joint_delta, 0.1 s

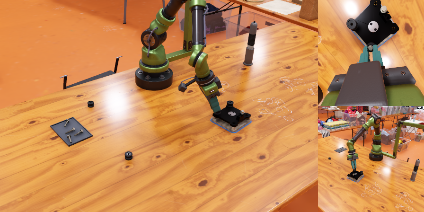R joints -27 29 -44 120 42 60 -139, 385 10 63, 15 34 -93, 92 -39 1, 14. Camera 1199 -851 815, -68 50 -54, 59 81 1

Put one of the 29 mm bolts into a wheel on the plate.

R626455654501444428576515
